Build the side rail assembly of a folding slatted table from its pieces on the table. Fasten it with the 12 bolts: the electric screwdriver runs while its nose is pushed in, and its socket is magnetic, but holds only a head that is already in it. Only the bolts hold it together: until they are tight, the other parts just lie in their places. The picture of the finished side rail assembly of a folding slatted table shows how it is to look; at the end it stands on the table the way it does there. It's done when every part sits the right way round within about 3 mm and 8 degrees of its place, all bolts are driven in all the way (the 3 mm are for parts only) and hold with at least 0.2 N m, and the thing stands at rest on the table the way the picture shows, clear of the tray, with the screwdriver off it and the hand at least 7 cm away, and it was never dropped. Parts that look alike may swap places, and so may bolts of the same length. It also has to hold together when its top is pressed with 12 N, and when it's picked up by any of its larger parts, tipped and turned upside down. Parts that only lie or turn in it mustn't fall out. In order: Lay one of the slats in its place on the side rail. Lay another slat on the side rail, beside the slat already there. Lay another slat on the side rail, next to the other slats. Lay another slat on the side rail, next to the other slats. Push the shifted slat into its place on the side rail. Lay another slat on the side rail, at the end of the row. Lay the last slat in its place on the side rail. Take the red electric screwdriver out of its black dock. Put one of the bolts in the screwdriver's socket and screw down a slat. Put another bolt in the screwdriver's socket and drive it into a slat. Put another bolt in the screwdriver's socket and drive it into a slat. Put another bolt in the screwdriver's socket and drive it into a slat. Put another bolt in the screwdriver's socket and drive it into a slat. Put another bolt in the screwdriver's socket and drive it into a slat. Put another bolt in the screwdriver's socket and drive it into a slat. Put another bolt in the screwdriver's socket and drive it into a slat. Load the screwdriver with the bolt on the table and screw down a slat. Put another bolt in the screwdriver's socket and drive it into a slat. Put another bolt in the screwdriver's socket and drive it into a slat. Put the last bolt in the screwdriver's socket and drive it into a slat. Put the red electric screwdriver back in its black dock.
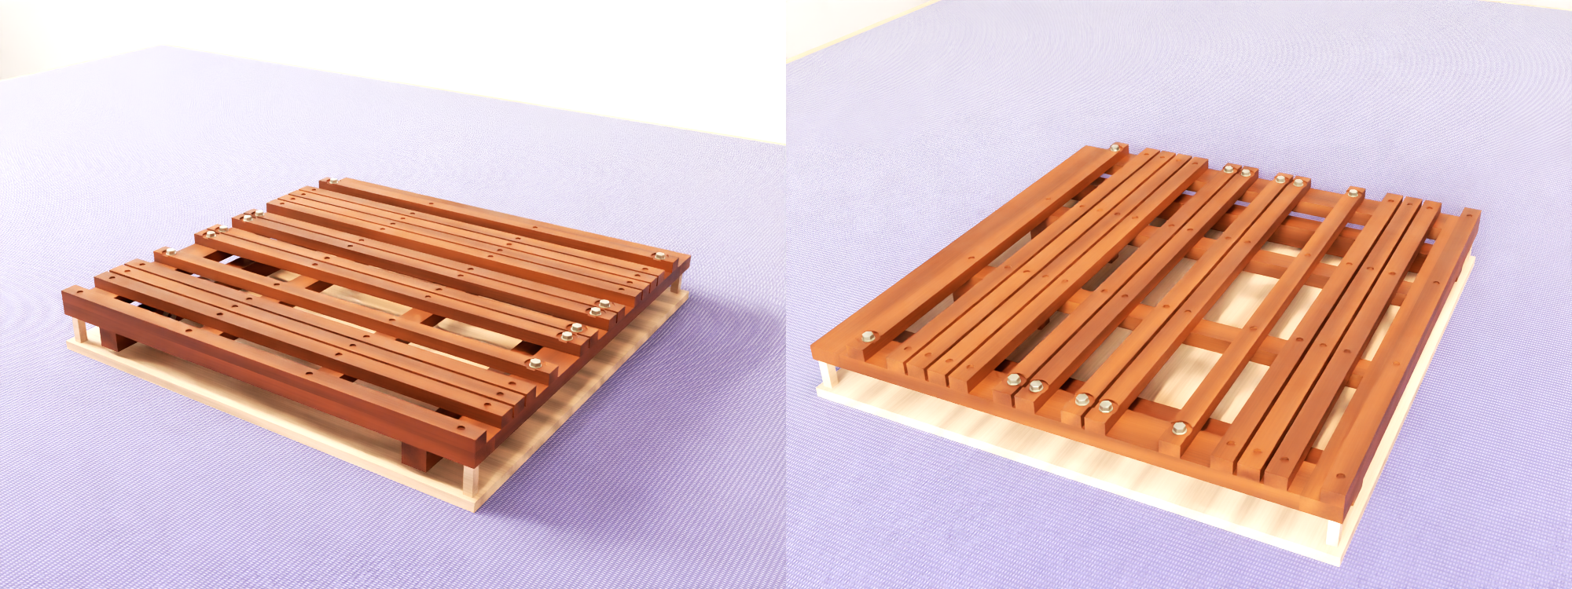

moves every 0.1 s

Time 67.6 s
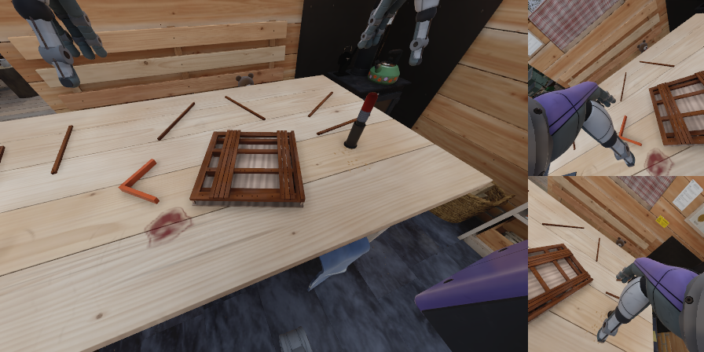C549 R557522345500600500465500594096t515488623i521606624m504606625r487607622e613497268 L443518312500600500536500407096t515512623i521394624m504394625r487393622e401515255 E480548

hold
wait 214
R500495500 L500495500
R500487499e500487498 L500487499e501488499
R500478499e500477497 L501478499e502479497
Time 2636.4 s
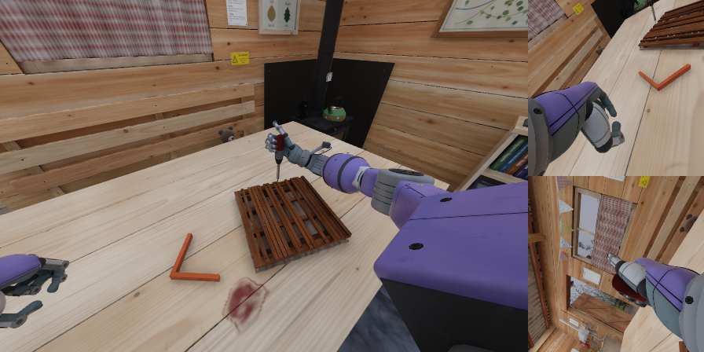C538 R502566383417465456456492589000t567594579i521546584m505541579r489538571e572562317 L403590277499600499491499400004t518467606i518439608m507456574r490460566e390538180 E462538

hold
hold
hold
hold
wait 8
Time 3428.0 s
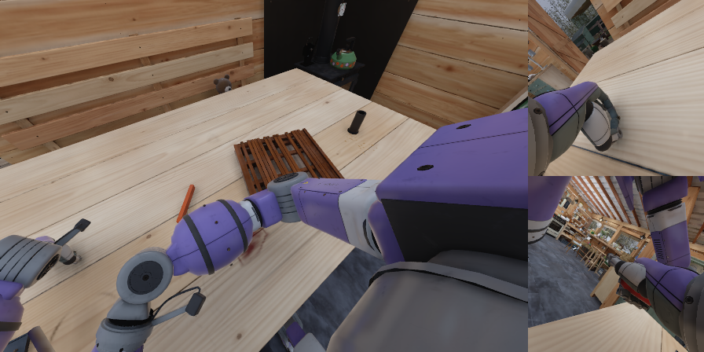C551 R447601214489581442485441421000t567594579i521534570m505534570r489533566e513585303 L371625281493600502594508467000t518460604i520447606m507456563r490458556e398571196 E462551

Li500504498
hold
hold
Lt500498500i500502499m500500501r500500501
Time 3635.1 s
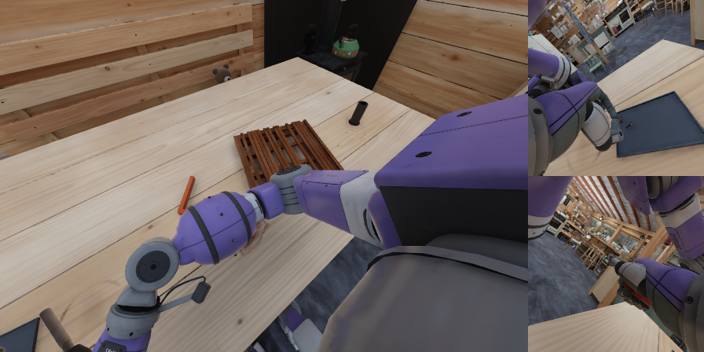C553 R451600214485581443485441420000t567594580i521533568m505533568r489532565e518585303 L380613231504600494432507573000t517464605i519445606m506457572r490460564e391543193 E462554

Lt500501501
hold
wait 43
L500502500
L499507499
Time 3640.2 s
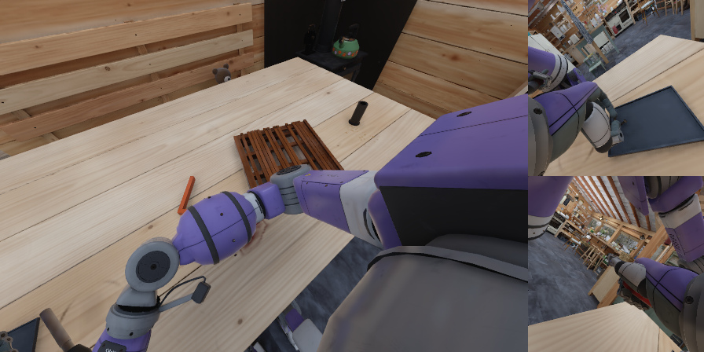C553 R451600214485581443485441420000t567594580i521533568m505533568r489532565e518585303 L379619230505600494432508573001t517465606i518442608m506457574r490459566e391545194 E462554

L500511499
L500509499
L500507500
L500506500
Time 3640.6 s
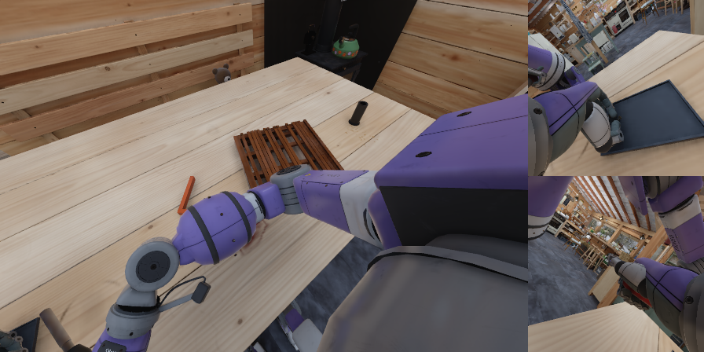C553 R451600214485581443485441420000t567594580i521533568m505533568r489532565e518585303 L379623230505600494432508573001t517465606i518442608m506457574r490459566e392547195 E462554

L500505500
Lt500500501
hold
Lt500500502
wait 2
Lt500501503i500499501
hold
L500504499500500500500t500502503
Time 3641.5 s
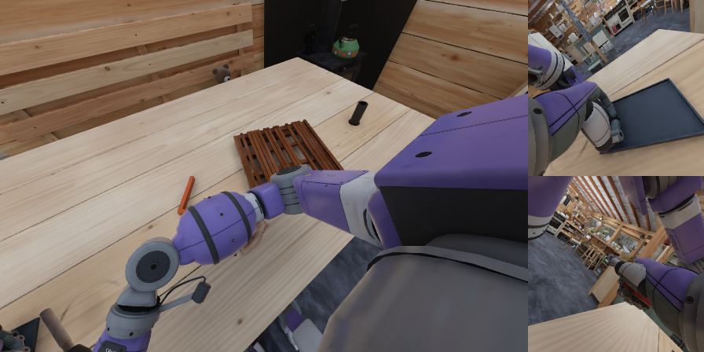C553 R451600214485581443485441420000t567594580i521533568m505533568r489532565e518585303 L379624230504600494432507573000t518463606i519441608m506457574r490459566e392548195 E462554

Lt500500502i500501501
Lt501500500i500502499
Lt500497499i500504498m500500498r500500498
Lt501495498i501506497m500500497r500500497
Lm500500497
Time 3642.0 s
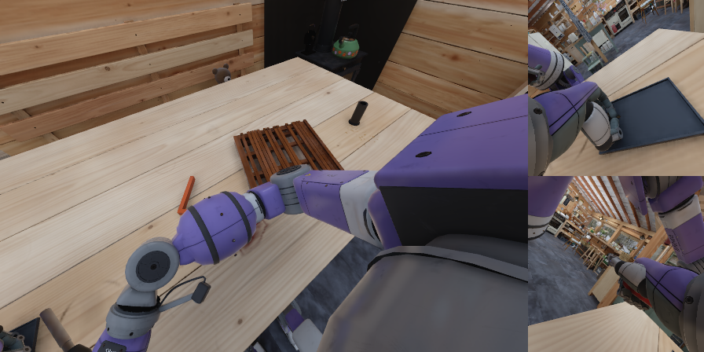C553 R451600214485581443485441420000t567594580i521533568m505533568r489532565e518585303 L379624230504600494432507573000t518460604i519445606m506457571r490459564e392548195 E462554

L501502499m500500497r500500497
Lt500498500m500500497r500500497
Lm500500497
Lt500497500i500503500m500500497r500499497
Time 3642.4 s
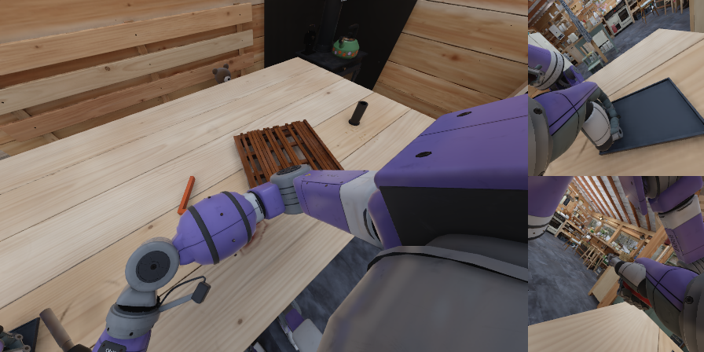C553 R451600214485581443485441420000t567594580i521533568m505533568r489532565e518585303 L379624230504600494432507573000t518460604i519446606m506457568r490459561e392548195 E462554

Li500503499m500500497
Lm500500497r500499497
Lt500496499i500504499m500500497r500499497
Lm500499498
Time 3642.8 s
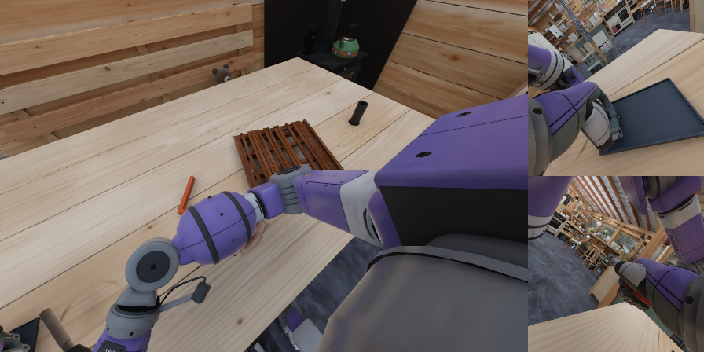C553 R451600214485581443485441420000t567594580i521533568m505533568r489532565e518585303 L379624230504600494432507573000t518460604i519446606m506457565r490458558e392548195 E462554

Lr500499498
Lm500499499
Li501503498
hold
hold
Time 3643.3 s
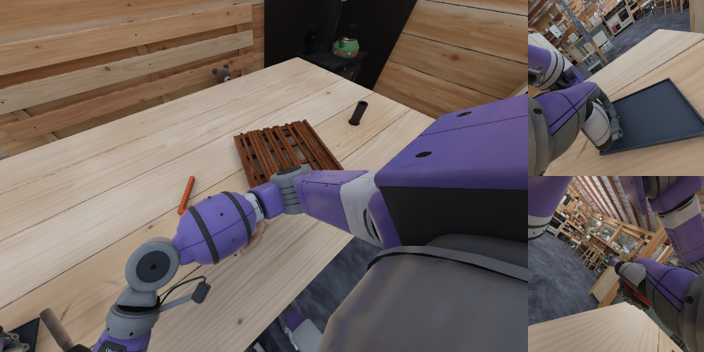C553 R451600214485581443485441420000t567594580i521533568m505533568r489532565e518585303 L379624230504600494432507573000t518460604i519446606m506455563r490457556e392548195 E462554

L499501499
L499499499
L499497499
L499495500
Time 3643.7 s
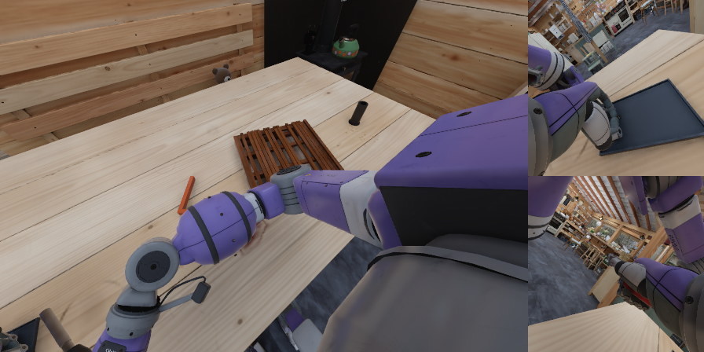C553 R451600214485581443485441420000t567594580i521533568m505533568r489532565e518585303 L379624229504600494432507573000t518459605i520446607m506455563r490457556e392547195 E462554

L500493500t501498500i500503499m500500501r500500501
L500492500t501498499i500504499
L500493500t501497498i501505498
Lt501496498e498495500
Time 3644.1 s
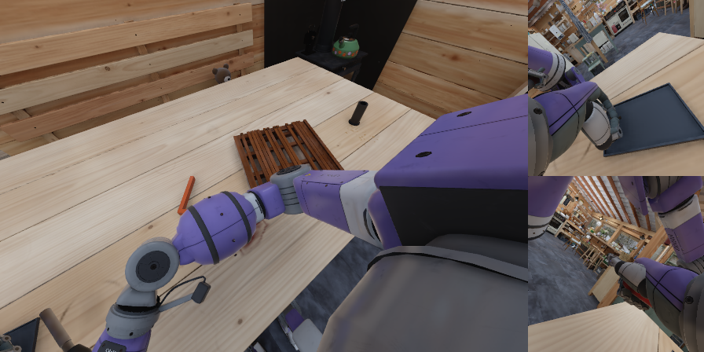C553 R451600214485581443485441420000t567594580i521533568m505533568r489532565e518585303 L379621230504600494432507573000t518459605i519447607m506455564r490457556e391546194 E462554

Lt501495498m500500499
Lr500500499
Li500505497
hold
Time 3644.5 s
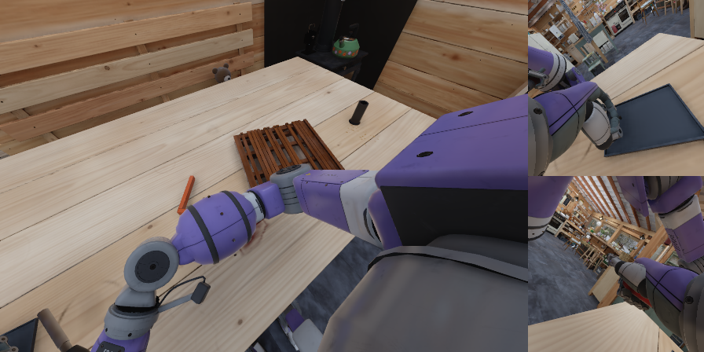C553 R451600214485581443485441420000t567594580i521533568m505533568r489532565e518585303 L379620229504600494432507573000t518459605i520447607m506455563r490457556e391544194 E462554

hold
hold
Lm500499500
E505500
E522497
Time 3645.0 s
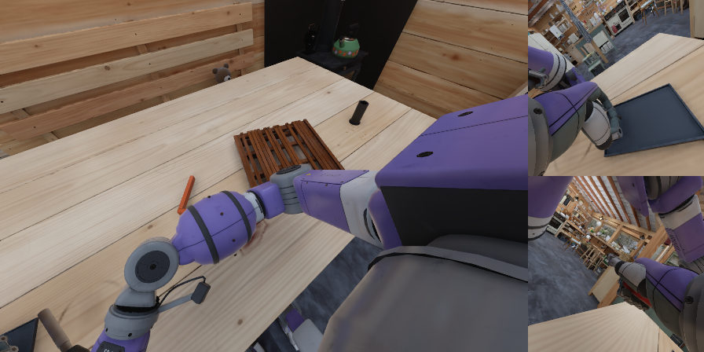C553 R451600214485581443485441420000t567594580i521533568m505533568r489532565e518585303 L379620229504600494432507573000t518459605i519447607m506455563r490457556e391545194 E462554

E550493
E583488
E614484
E637481
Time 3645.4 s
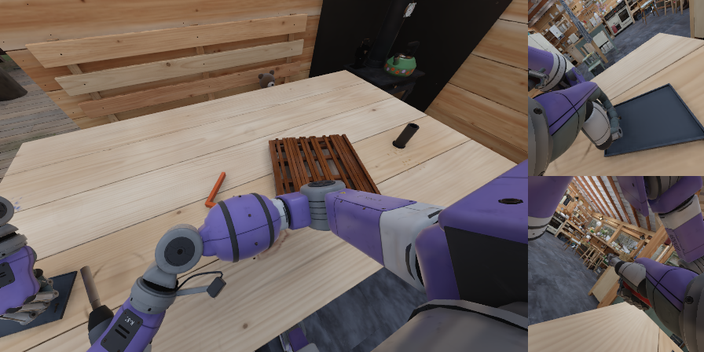C552 R447602226473581448468441426000t567594580i521533568m505533568r489532565e532587297 L380622256503600493449507586000t518459605i519447607m506455563r490457556e384546219 E478551

E651479
E654479
Li501506497 E646480
E626482
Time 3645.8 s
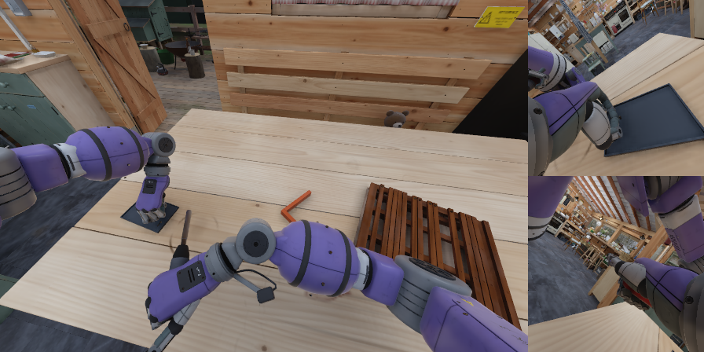C547 R453601256447581473431441459000t567594580i521533568m505533568r489532565e564586264 L417621320499600493509507599000t518459605i519447607m506455563r490457556e398546288 E515546

E597486
E563491
hold
hold
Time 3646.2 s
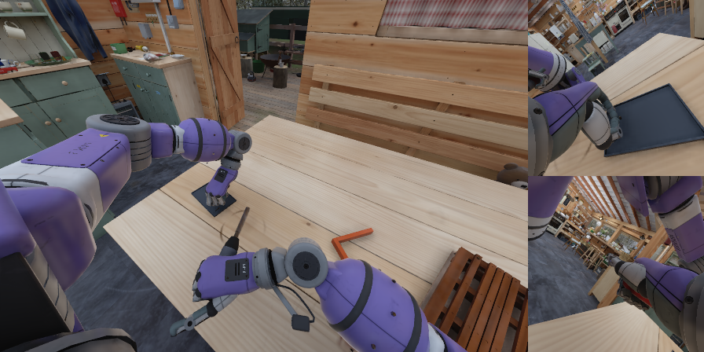C543 R469603272441581497420441490000t567594580i521533568m505533568r489532565e574588235 L462623345496600494548507587000t518459606i519447608m506455563r490457556e432548323 E535543

Lt500495497
hold
hold
hold
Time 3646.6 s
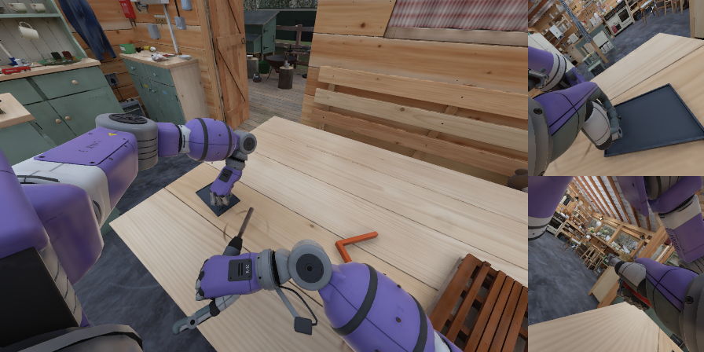C543 R471603273441581498419441492000t567594580i521533568m505533568r489532565e574588233 L465623346496600494551507586000t518459606i519447608m506455563r490457556e434548325 E536543

hold
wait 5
L500495500
L501488499
L502478499500498500500
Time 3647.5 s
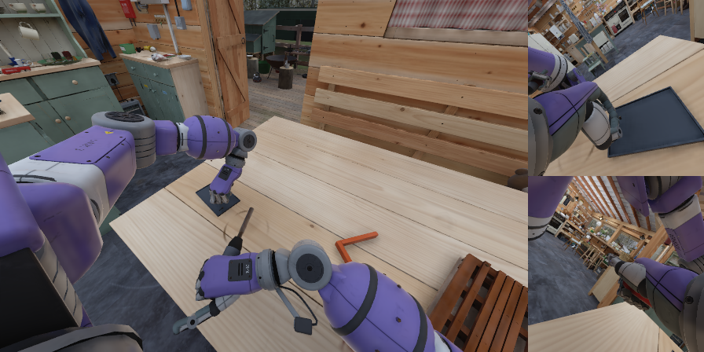C543 R471603273441581498420441492000t567594580i521533568m505533568r489532565e574588233 L466619346496600494551507586000t518459606i519447608m506455563r490457556e434547325 E536543

L503471498500495501500
L508472498501489502500
L514478497501482503500
L517484496501477504500i501506496
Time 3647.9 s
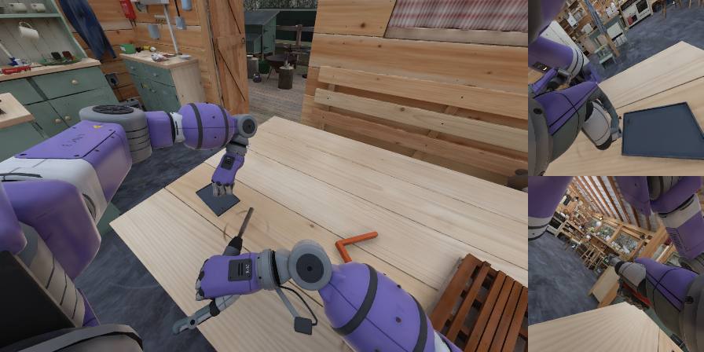C543 R471603273441581498420441492000t567594580i521533568m505533568r489532565e574588233 L470609345494600495533507594000t518459606i519447608m506455563r490457556e432543325 E536543

L517487496502477504500
L516488496502477504500
L515488495502477504500e497494500
L515489495502477503500
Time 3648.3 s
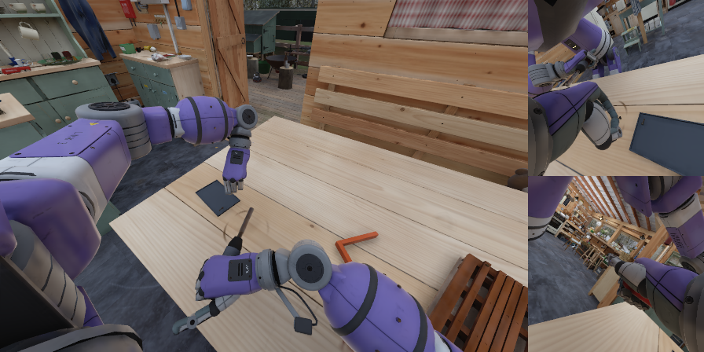C543 R471603273441581498420441492000t567594580i521533568m505533568r489532565e574588233 L476604343489599496499504600000t518459606i519447608m506455563r490457556e432542325 E536543

L517489496503477503500
L516490496503477503500
L514490496503478503500
L514489497503479503500
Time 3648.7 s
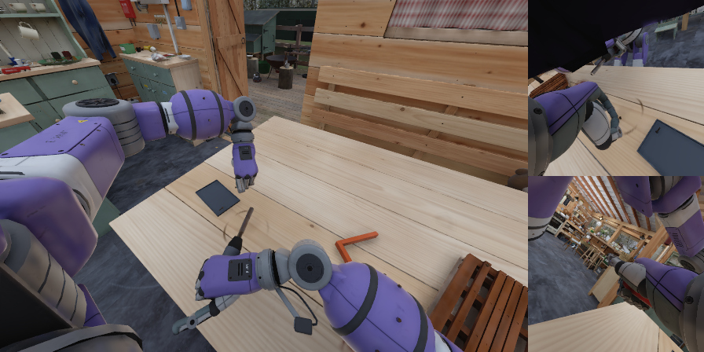C543 R470603273441581498420441492000t567594580i521533568m505533568r489532565e574588233 L483599341486599496467499594000t518459606i519447608m506455563r490457556e429540324 E536543

L514489497504479503500
L515489496504479503500
L514489495504479502500e492492497
L514490496503480502500
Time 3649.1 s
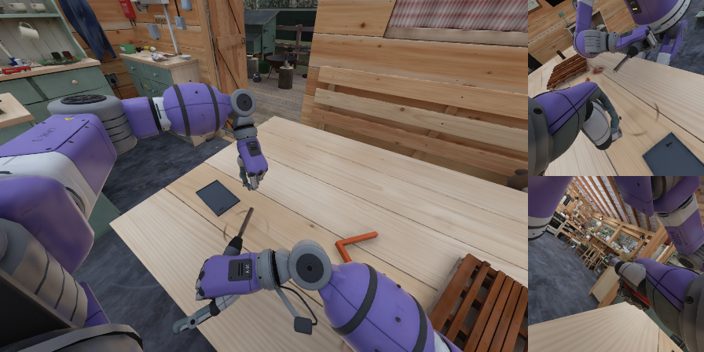C543 R471603273441581498420441492000t567594580i521533568m505533568r489532565e574588233 L489595340482598497440491580000t518459606i519447608m506455563r490457556e426538323 E536543

L514490496504480502500
L513491496504481503500
R500499500501500499500 L512490497504482502500
L513490497504482502500
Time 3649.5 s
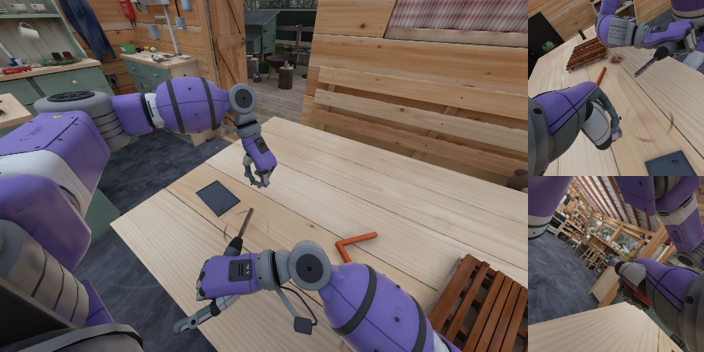C543 R471604273441581499419441492000t567594580i521533568m505533568r489532565e574588232 L494591339479598498421484560000t518459606i519447608m506455563r490457556e423537322 E536543

L513490496504482502500
L512490496504482502500
L511491497504484502500
L509493498504487502500
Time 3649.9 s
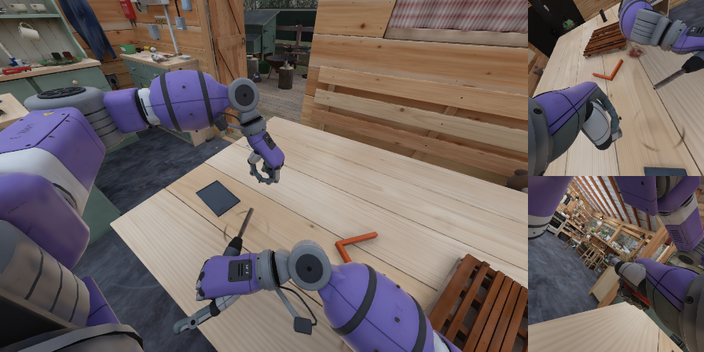C543 R471604273441581499419442492000t567594580i521533568m505533568r489532565e574588233 L499587337476597498410479538000t518459606i519447608m506455563r490457556e422535322 E536543

L508495499503490501500
L505496499502493501500
Lt500495498
L500500500
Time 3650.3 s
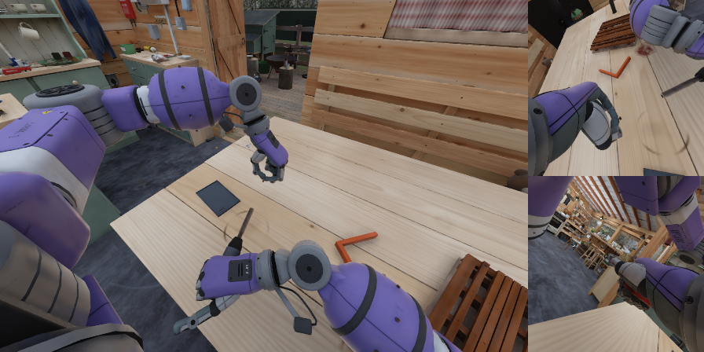C543 R471604273441581499419442492000t567594580i521533568m505533568r489532565e574588233 L501586337475597499407476530000t518459606i519447608m506455563r490457556e422534322 E536543

Le499496500
Lt501496498
hold
hold
hold
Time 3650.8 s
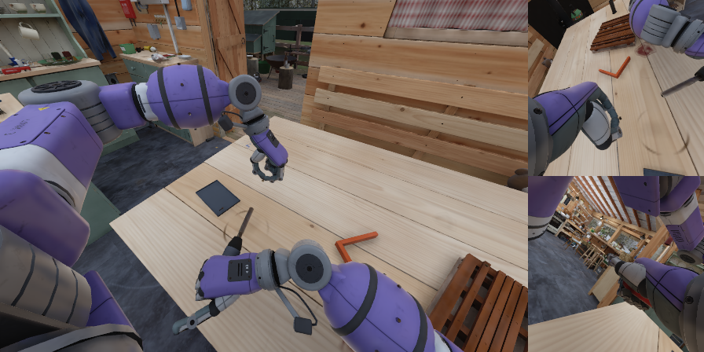C543 R470603273441581499419442492000t567594580i521533568m505533568r489532565e574588233 L501586337475597499407477530000t518459606i519447608m506455563r490457556e422533322 E536543

hold
hold
hold
hold
hold
hold
hold
hold
hold
hold
hold
hold
hold
hold
hold
hold
hold
hold
hold
hold
hold
hold
hold
hold
hold
hold
hold
hold
hold
hold
hold
hold
Li501506495
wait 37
Lt500496499
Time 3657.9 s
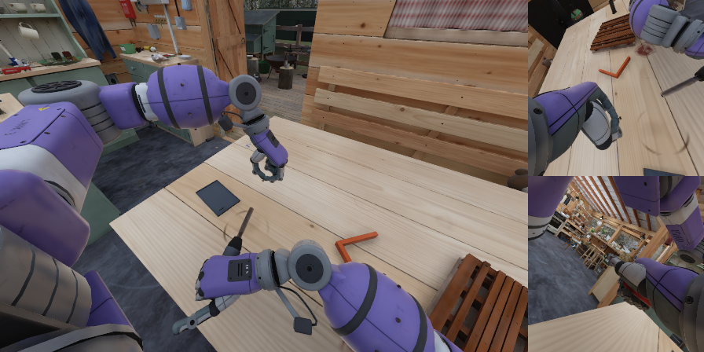C543 R470603273441581499419442492000t567594580i521533568m505533568r489532565e574588233 L501586337475597499407477530000t518459605i519447608m506455563r490457556e422533322 E536543

hold
hold
hold
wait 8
R501499502
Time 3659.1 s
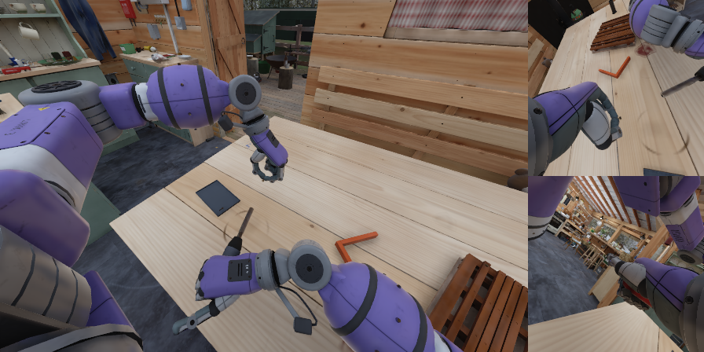C543 R470603273441581499419442492000t567594580i521533568m505533568r489532565e574588233 L501586337475597499407477530000t518459606i519447608m506455563r490457556e422533322 E536543

R501498508501500502500
R502497515503500505500
R504496525504500508500
R506496532505500510500
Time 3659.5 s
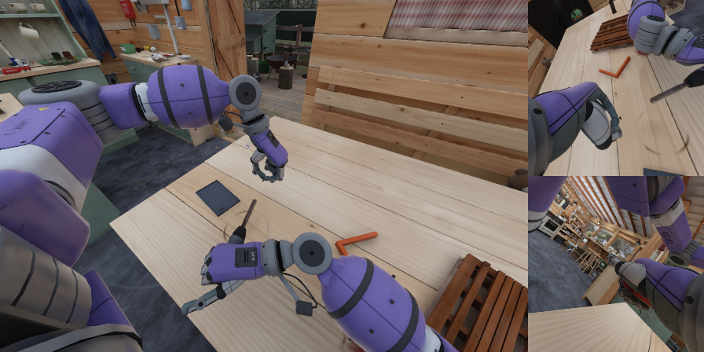C543 R471602279436577501424436490000t567594580i521533568m505533568r489532565e572589233 L501586337475597499407477530000t518459606i519447608m506455563r490457556e422533322 E536543

R506496534505500511500
R505496530505500508500
R504496522503500505500
R504497514
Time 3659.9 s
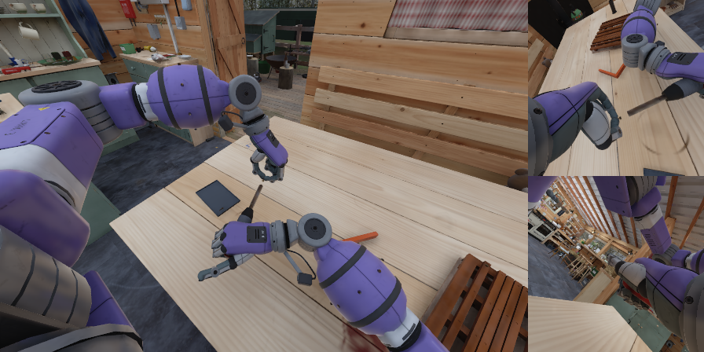C543 R473600292426567505433427486000t567594580i521533567m505533568r489532565e566591236 L501586337475597499407477530000t518459606i519447608m506455563r490457556e422533322 E536543

R503499507
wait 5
R500499500
hold
hold
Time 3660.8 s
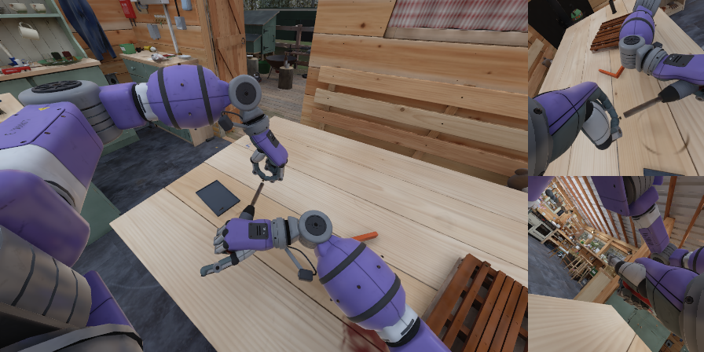C543 R474600293426567505433427486000t567594580i521533567m505533568r489532565e565590237 L501586337475597499407477530000t518459606i519447608m506455563r490457556e422533322 E536543

hold
hold
hold
hold
hold
hold
hold
hold
hold
Lt500497499
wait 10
Li501507495
hold
Lt500499500i501505497
Li501504497m500501502r500500502
Lm500501503r500501503
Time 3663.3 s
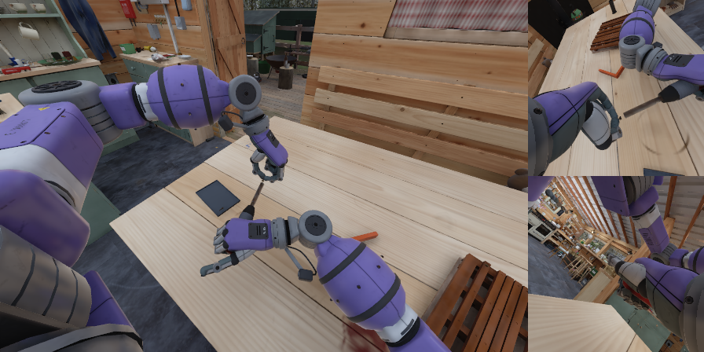C543 R474600293426567505433427486000t567594580i521533567m505533568r489532565e565590237 L501586337475597499407477530000t518459606i519447608m506455564r490457557e422533322 E536543

Lm500501503
Lm500500502r500501502
Lm500500502
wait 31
L500500498
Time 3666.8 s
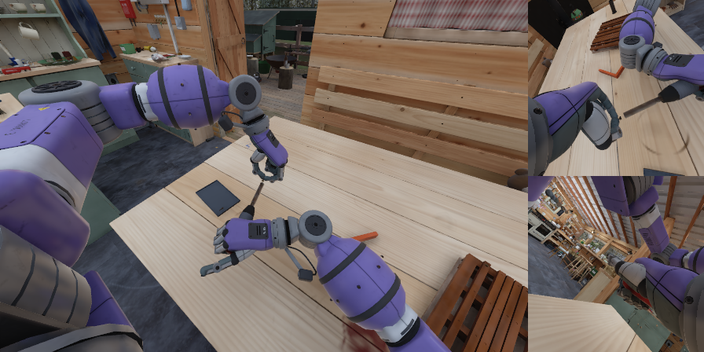C543 R474600293426567505433427486000t567594580i521533567m505533568r489532565e565590237 L501586337475597499407477530000t518459606i519447608m506456567r490458559e422533322 E536543

L499501496
L499501495
L500501497
hold
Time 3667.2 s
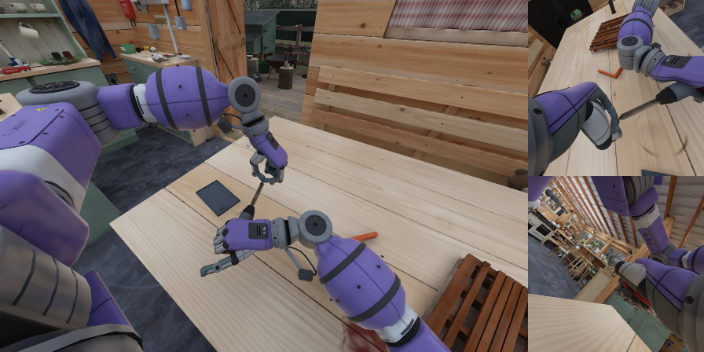C543 R474600293426567505433427486000t567594580i521533567m505533568r489532565e565590237 L500586335475597499407477530000t518459606i519447608m506456567r490458559e422533321 E536543

hold
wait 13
L500500499
L499500497
hold
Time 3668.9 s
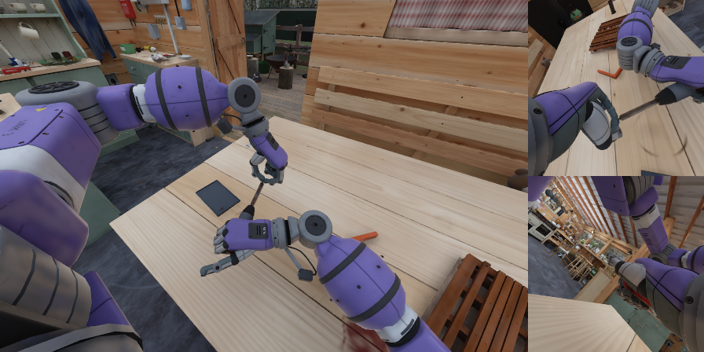C543 R474600293426567505433427486000t567594580i521533567m505533568r489532565e565590237 L500586335475597499407477530000t518459606i519447608m506456567r490458559e421533321 E536543

hold
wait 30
Lt500499500i500502498
Lt500499500i500501500
Lt500501500i500499500
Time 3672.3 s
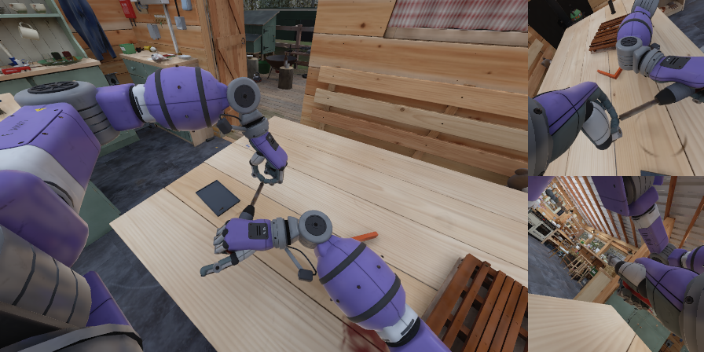C543 R474600293426567505433427486000t567594580i521533567m505533568r489532565e565590237 L500586335475597499407477530000t518459606i519447608m506456567r490458559e421533321 E536543

Lt500502500i500498500
Lt500503500i500497500
Lt500503500i499496500m500500501r500500501
Lt500503500m500500502r500501504
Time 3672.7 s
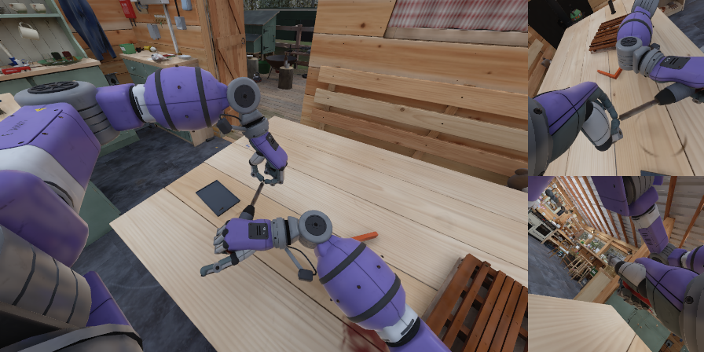C543 R474600293426567505433427486000t567594580i521533567m505533568r489532565e565590237 L500586335475597499407477530000t518462606i519444608m506456567r490458559e421533321 E536543

Lm500500502r500501505
Lt500504500i500497500m500500502r500501505
Li500497500m500500502
Lm500500502
